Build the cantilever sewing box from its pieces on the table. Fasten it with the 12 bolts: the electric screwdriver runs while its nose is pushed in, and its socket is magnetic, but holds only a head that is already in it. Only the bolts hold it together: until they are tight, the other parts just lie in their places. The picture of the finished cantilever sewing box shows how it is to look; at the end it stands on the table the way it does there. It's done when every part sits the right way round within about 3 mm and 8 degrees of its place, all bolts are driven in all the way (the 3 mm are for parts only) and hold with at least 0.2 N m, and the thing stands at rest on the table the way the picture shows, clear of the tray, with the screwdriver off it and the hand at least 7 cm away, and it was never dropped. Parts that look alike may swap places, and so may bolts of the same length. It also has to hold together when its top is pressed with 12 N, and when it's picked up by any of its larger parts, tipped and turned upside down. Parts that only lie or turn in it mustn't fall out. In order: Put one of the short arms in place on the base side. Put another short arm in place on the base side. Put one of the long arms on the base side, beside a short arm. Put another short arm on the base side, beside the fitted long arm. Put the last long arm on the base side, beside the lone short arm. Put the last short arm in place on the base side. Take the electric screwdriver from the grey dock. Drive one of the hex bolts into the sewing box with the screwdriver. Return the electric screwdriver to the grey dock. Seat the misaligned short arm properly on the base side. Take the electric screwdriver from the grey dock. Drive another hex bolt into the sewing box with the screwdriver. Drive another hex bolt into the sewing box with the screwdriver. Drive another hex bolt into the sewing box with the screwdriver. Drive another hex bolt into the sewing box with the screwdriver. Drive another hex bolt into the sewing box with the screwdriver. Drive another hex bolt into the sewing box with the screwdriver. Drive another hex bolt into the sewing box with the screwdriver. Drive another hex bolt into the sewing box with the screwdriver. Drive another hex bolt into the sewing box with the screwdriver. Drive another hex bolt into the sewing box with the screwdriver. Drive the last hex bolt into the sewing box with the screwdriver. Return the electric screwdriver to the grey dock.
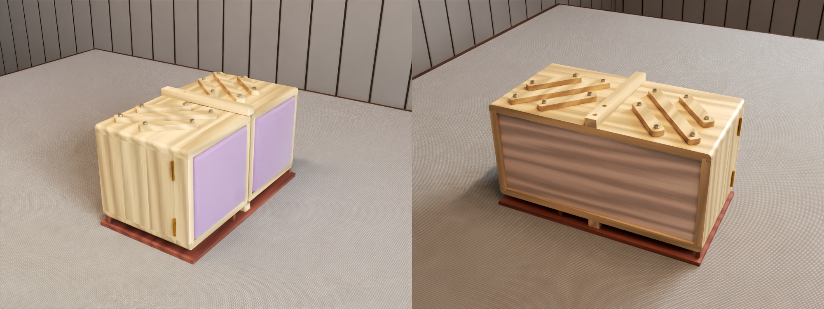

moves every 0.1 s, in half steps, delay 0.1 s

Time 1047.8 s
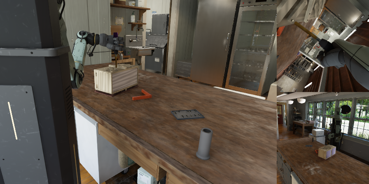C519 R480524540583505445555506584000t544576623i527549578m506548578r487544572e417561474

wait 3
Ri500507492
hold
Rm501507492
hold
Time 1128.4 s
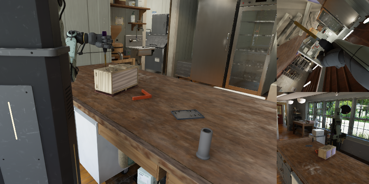C519 R460522552584503445555504584000t544576623i527549578m507548578r487545571e408556484

R500498500
hold
hold
Rm500507493
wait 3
R500502500
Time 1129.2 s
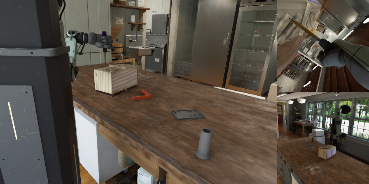C519 R460522552584503445555504584000t544576623i527549578m507548578r487545571e408556484

R500508500m499507493
R500508500
R500504500
hold
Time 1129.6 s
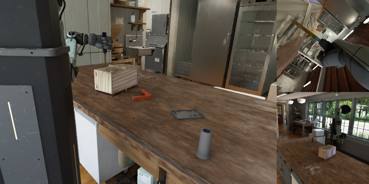C519 R460524552584503445555504584000t544576623i527549578m507548578r487545571e408556483

hold
hold
Ri500507492
hold
hold
Rm500508493
Ri501507492
hold
hold
Rr499508495
Rm501508493
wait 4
R501502498503498502500
R501506498
R500506500502500501500
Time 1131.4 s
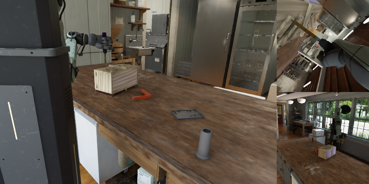C519 R460524552584504446554504584000t544576623i527549578m507548578r487545571e408557483

R500506500m500507493r499507494
R501506498
R504506498
R504508498i501507492
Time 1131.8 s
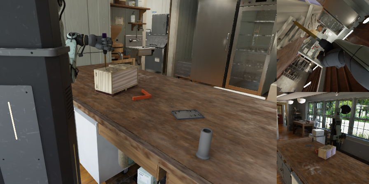C519 R460525552584504446554503584000t544576623i527549578m507548578r486545571e408557482

R503510499r500507494
R503510499m499508493
R500510500
R500510500
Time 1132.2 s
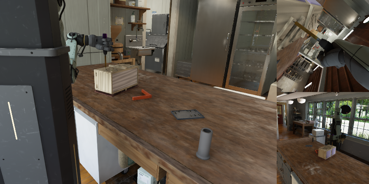C519 R461526552584506446554503584000t544576623i527549578m507548578r487545571e409557482

hold
hold
hold
R500508500m500508494
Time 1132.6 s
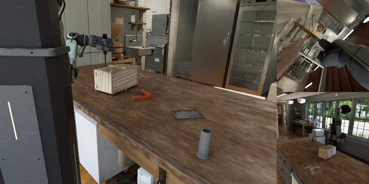C519 R461527551584506446554503584000t544576623i527549578m506548578r487545571e409558482

hold
hold
Rm501507493
hold
